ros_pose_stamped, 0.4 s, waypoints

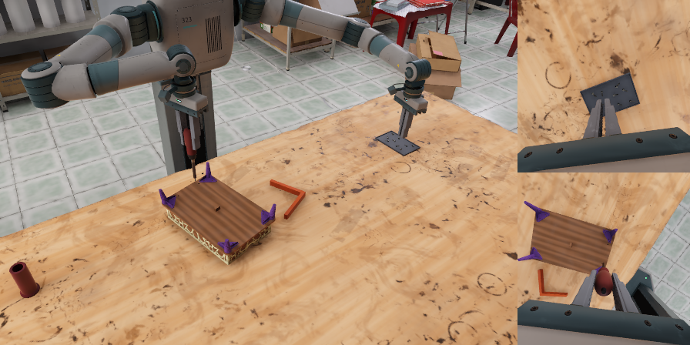R 477 -240 986, 0 0 -100, -94 -35 0, 36. L 643 563 820, 0 2 -100, -98 21 0, 6. Base. Camera 1458 -645 1684, -66 44 -62, 55 83 0
right_pose: {position: {x: 0.4774, y: -0.2398, z: 0.9857}, orientation: {x: 0.820, y: -0.572, z: -0.001, w: 0.001}}
right_gripper: {position: 0.0356}
left_pose: {position: {x: 0.6428, y: 0.5634, z: 0.8200}, orientation: {x: -0.627, y: 0.779, z: 0.006, w: 0.007}}
left_gripper: {position: 0.0064}
base: {forward: 0.0000, left: 0.0000, turn_left: 0.000}

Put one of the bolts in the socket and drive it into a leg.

right_pose: {position: {x: 0.4761, y: -0.2404, z: 0.9834}, orientation: {x: 0.818, y: -0.575, z: -0.001, w: 0.003}}
right_gripper: {position: 0.0000}
left_pose: {position: {x: 0.6426, y: 0.5645, z: 0.8177}, orientation: {x: -0.626, y: 0.779, z: 0.011, w: 0.012}}
left_gripper: {position: 0.0068}
base: {forward: 0.0000, left: 0.0001, turn_left: 0.000}
